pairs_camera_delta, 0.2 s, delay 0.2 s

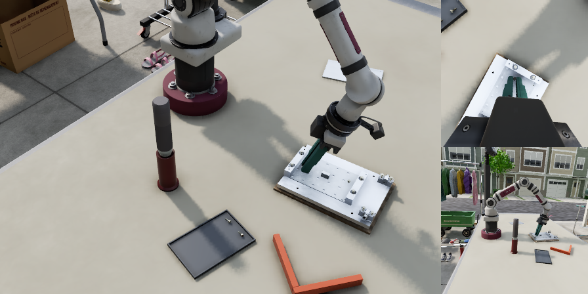R 190 39 1093, -31 61 73, 16 -73 67, 6. Camera 821, 1 -72 -69

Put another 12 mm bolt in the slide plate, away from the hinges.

position x=-1 y=+3 z=+3 grip=-6
